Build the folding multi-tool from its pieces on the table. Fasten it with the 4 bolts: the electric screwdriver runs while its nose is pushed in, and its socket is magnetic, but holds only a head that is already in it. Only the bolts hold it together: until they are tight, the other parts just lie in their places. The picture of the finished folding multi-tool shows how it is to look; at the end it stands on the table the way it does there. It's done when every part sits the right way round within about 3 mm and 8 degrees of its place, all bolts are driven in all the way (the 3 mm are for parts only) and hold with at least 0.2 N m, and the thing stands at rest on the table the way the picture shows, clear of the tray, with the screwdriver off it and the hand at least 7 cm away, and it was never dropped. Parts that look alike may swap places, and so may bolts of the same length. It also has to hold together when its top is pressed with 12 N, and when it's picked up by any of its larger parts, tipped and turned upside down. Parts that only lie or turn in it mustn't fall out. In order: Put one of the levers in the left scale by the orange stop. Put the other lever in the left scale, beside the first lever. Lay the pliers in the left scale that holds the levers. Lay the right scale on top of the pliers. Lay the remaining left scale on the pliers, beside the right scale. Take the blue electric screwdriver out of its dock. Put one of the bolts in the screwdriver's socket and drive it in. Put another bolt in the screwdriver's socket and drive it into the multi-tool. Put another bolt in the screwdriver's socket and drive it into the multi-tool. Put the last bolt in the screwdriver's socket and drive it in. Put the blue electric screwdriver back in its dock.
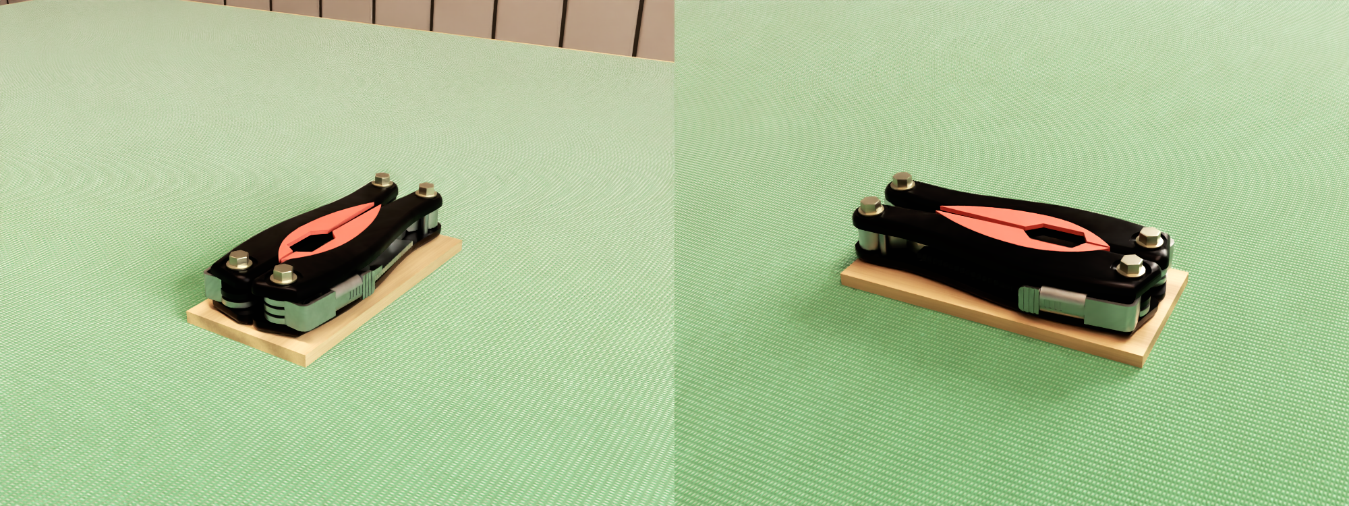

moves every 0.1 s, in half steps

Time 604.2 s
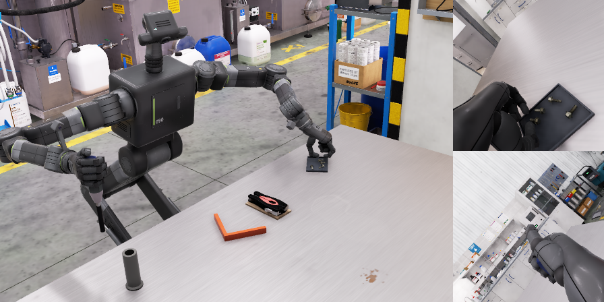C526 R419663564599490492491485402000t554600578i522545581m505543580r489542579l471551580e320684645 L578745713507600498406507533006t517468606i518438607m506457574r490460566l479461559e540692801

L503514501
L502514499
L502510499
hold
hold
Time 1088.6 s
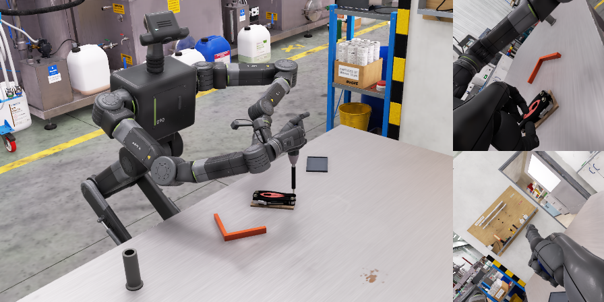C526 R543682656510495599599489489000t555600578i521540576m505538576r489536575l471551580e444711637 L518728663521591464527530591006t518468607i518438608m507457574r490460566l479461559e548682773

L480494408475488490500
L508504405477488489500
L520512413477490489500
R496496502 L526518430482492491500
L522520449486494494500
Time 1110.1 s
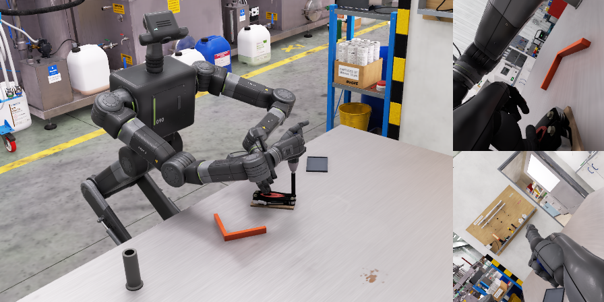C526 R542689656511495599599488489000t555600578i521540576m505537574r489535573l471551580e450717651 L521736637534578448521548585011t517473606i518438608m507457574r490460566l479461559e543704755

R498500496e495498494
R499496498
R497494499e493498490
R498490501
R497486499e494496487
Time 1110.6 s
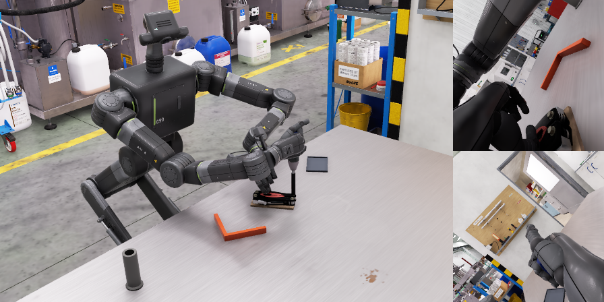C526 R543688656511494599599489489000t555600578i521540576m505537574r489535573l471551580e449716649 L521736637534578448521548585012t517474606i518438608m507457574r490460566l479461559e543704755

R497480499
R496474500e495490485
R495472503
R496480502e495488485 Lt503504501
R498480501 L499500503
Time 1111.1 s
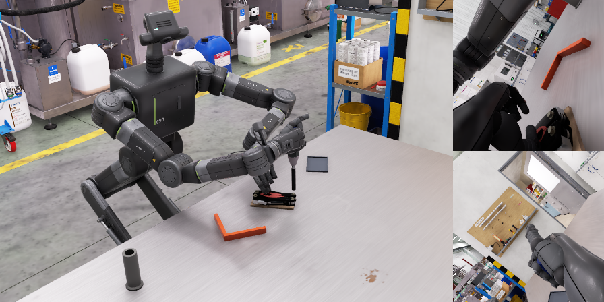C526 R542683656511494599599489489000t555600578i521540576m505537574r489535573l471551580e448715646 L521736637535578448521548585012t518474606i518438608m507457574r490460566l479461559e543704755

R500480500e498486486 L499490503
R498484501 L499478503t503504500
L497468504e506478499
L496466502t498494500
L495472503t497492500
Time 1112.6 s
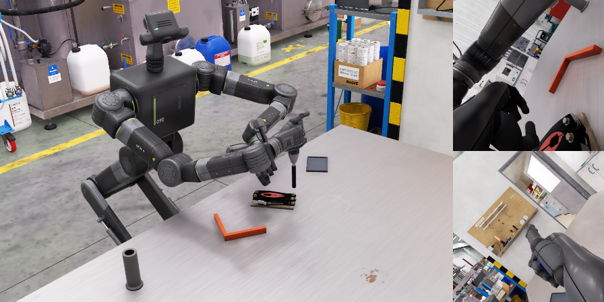C526 R543681656511494599599489489000t555600578i521540576m505537574r489535573l471551580e448713645 L521729638534578447521548585006t518468606i518438608m507457574r490460566l479461559e544699755

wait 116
R497496499
R496496495e497494490
R494496492
R490498485e490490480
R489496481
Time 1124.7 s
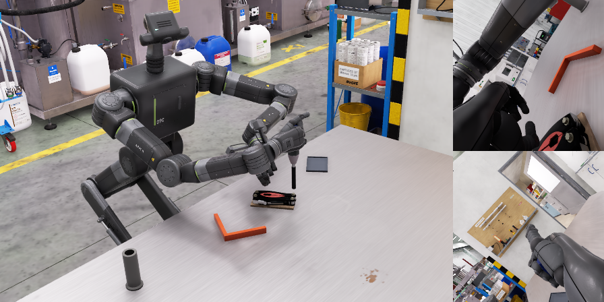C526 R542681655511493599599489489000t555600578i521540576m505537574r489535573l471551580e447713643 L521729638534578447521548585006t518468606i518438608m507457574r490460566l479461559e545699755

R488500475e490486478
R488502479
R490506483e490492485
R491508491
R494508496
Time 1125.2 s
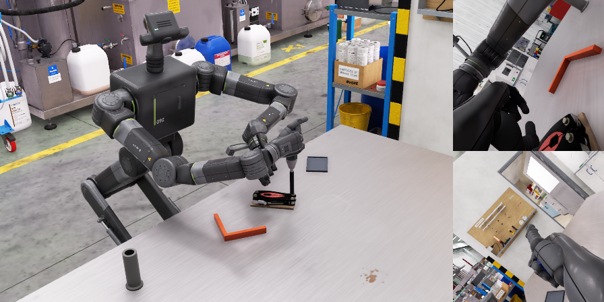C526 R540683650511494599599489489000t555600578i521540576m505537574r489535573l471551580e444712639 L521729638534578447521548585006t518468606i518438608m507457574r490460566l479461559e545699755

R496508500
R496504502
R496502502
hold
hold
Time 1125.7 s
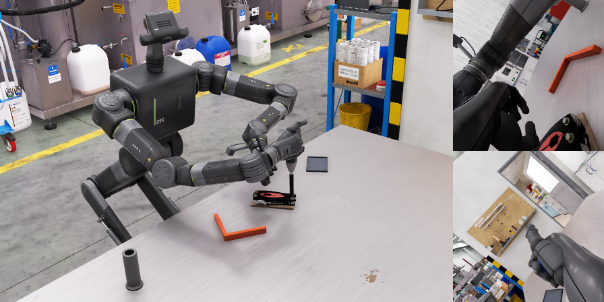C526 R540685649511494599599489489000t555600578i521540576m505537574r489535573l471551580e444712639 L521729638534578447521548585006t518468606i518438608m507457574r490460566l479461559e545699755

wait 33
R498498501
R501502502
hold
hold
R496496502
hold
hold
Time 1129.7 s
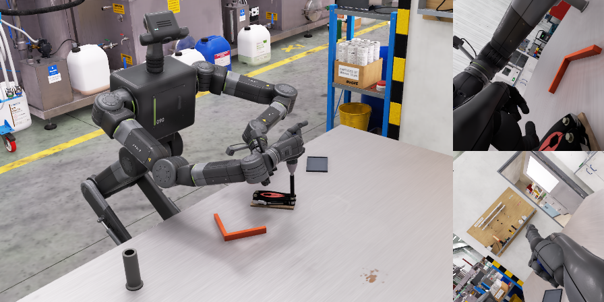C526 R541686650511494599599489489000t555600578i521540576m505537574r489535573l471551580e444712640 L521729638534578447521548585006t518468606i518438608m507457574r490460566l479461559e545699755

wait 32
R497496499
hold
R496496497
R497496499
hold
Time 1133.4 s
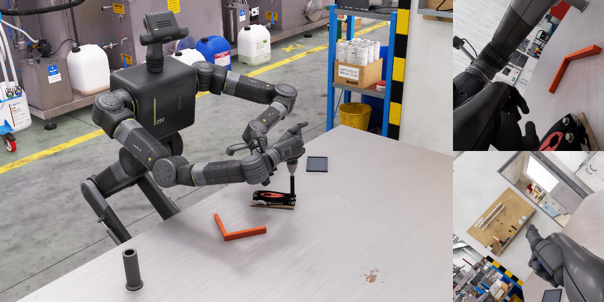C526 R541686649511494599599489489000t555600578i521540576m505537574r489535573l471551580e445712639 L521729638534578447521548585006t518468606i518438608m507457574r490460566l479461559e545699755

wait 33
R496496502
R495498504
hold
hold
hold
hold
hold
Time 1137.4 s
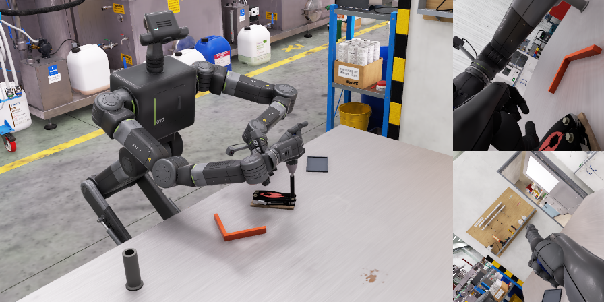C526 R541686649511494599599489489000t555600578i521540576m505537574r489535573l471551580e444712640 L521729638534578447521548585006t518468606i518438608m507457574r490460566l479461559e545699755

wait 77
L496502500
L496508500
L497514499
L499518498
L497522499
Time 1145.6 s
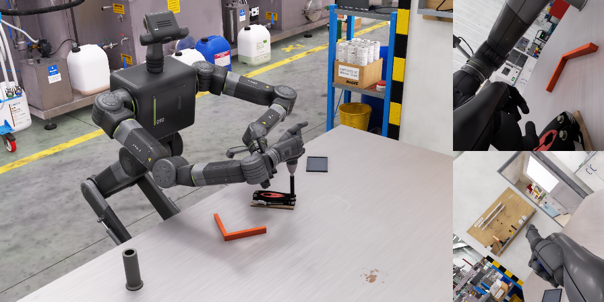C526 R541686649511494599599489489000t555600578i521540576m505537574r489535573l471551580e445712640 L521732637534578448521548585006t518468606i518438608m507457574r490460566l479461559e544701755

L496522500
L496518500
L497512499
L497508499
L499504498
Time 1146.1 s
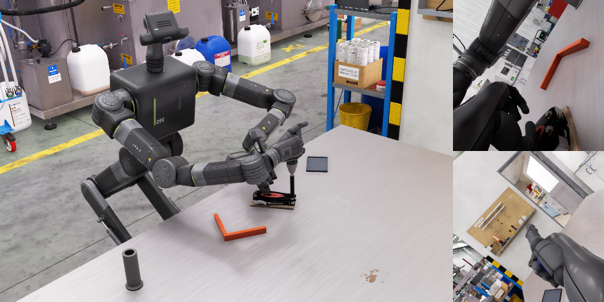C526 R541686649511494599599489489000t555600578i521540576m505537574r489535573l471551580e445712640 L521737637534578447521548585006t518468606i518438608m507457574r490460566l479461559e543704755

hold
Lt500501500
R498496501
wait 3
Lt500502501
R496500502
R496504502
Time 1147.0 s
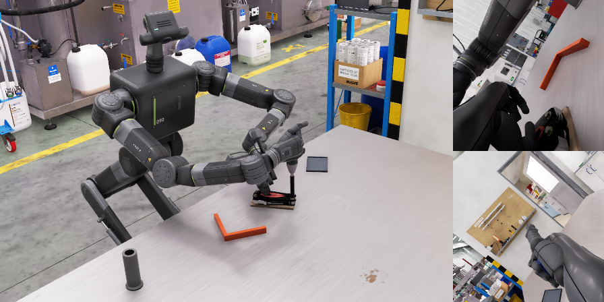C526 R541687650511494599599489489000t555600578i521540576m505537574r489535573l471551580e445712640 L521737637534578448521548585006t517468606i518438608m507457574r490460566l479461559e543704755

R498506501
R497508499500500500500
hold
Lt501502501
hold
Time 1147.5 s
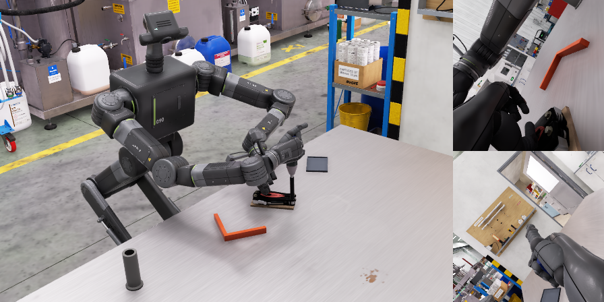C526 R540688649511494599599489489000t555600578i521540576m505537574r489535573l471551580e445713640 L521737637534578448521548585006t517468606i518438608m507457574r490460566l479461559e543704755

R498500501
R498504501502500499500
hold
hold
R498504501
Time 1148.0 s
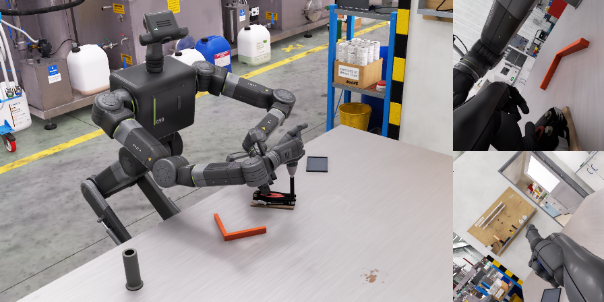C526 R541688650510493599599488489000t555600578i521539575m505536574r489535572l471550580e445712640 L521737637534578448521548585006t517468606i518438608m507457574r490460566l479461559e543704755

Ri500500498r500501498
R497504499
hold
R497504499
hold
Lt501502501
R498506501
R498506501503500501500
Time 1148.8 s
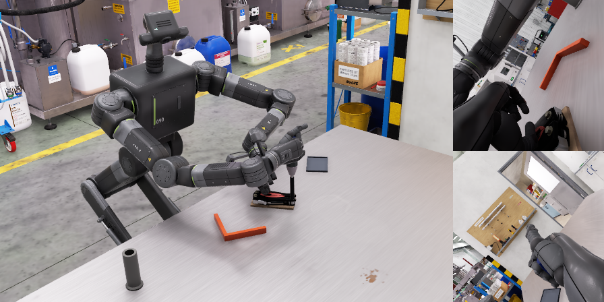C526 R541689649510494599599488489000t555600578i521539576m505537574r489535573l471550580e445713640 L521737637534578448521548585006t517468607i518438608m507457574r490460566l479461559e543704755

hold
R497504499
hold
hold
Lt502502500
hold
R498506501
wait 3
Lt501502500
hold
Re529512546
Lt501502500
L499502503
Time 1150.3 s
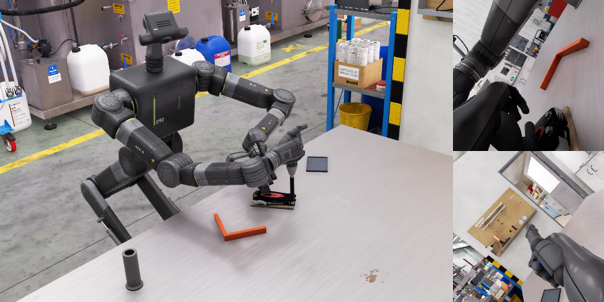C526 R541689650511493599599488489000t555600578i521539576m505537574r489535573l471550580e448714646 L521737637534578448521548585006t518468605i518438608m507457574r490460566l479461559e543704755

Lt501502499
hold
Lt501502500
hold
Lt501503501
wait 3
Lt501504501
hold
hold
Lt501504502
Lt501504502
Lt501505502
hold
Lt501506502
Lt501506502
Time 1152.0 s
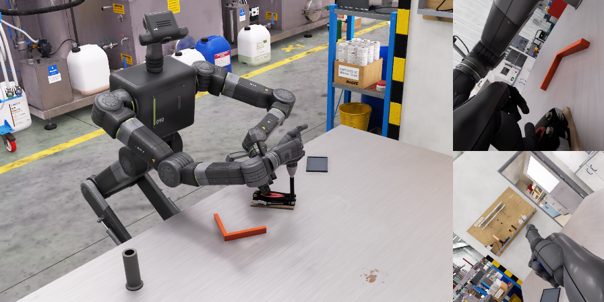C526 R540689649510494599599488489000t555600578i521539575m505537574r489535573l471550580e448714646 L521737637534578448521548585008t517471604i518438608m507457574r490460566l479461559e543704755

L501506502t501505501
L501510502t501507502
Lt501506501
Lt502508502
Lt502509503
hold
Lt502506501
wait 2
R500504500 Lt503506501
R498500501 Lt503506501
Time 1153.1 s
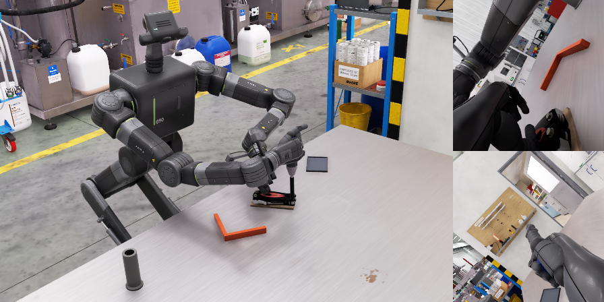C526 R540689649510494599599488489000t555600578i521539575m505537574r489535573l471550580e448714646 L521736637534578448521548585010t517472605i518438608m507457574r490460566l479461559e543704754

R498496501e493502495
R496492502
R496488500e493498490
R498484501
R498478501r500501497e495492489 Lt504506502
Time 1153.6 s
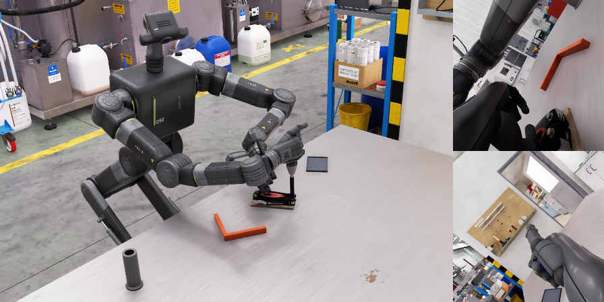C526 R540687649510492599599489489000t555600578i521539575m505537574r489535573l471551580e447714644 L521736637534578448521547585011t517473604i518438608m507457574r490460566l479461559e543704754

R498472505
R499476503e497490488
R499476503
R497478499e496488487 L501506502
R497480499 L500494500
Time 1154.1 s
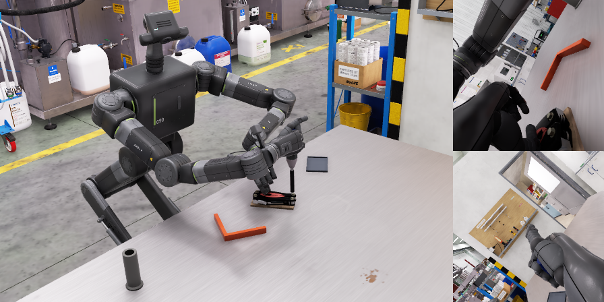C526 R540681650510492599599489489000t555600578i521539575m505537574r489535573l471551580e447712641 L521736637535578448521547585011t518473605i518438608m507457574r490460566l479461559e543703754

R497484499 L500482500
R496490502 L499472503e504482500
L499468503t499498500
L498474501t497493500
L497484499t497492500
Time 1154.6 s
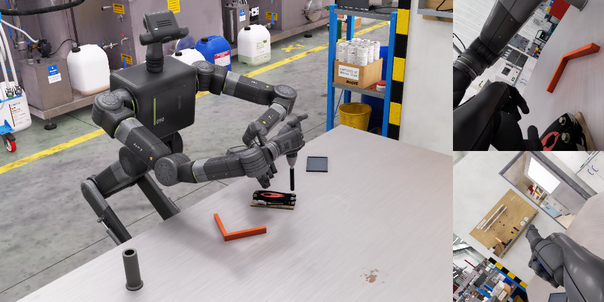C526 R540680650510492599599489489000t555600578i521539575m505537574r489535573l471551580e446711641 L521731637534578448521548585012t519474606i518438608m507457574r490460566l479461559e544700754

Lt498494500
Lt499496499
Lt500497499
L496498502
Lt500500501
Lt500500501
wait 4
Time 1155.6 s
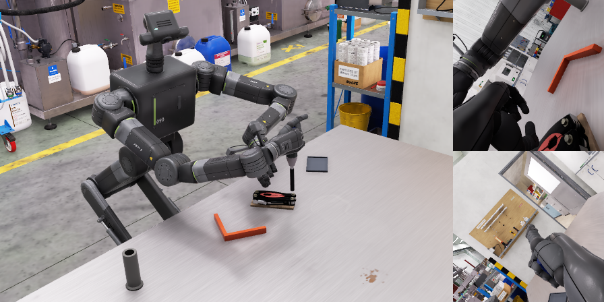C526 R540680649510492599599489489000t555600578i521539575m505537574r489535573l471551580e446711641 L521730637534578447521548585006t518468606i518438608m507457574r490460566l479461559e544699754

hold
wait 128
L498492501
L498486501
L498474501
L497462499
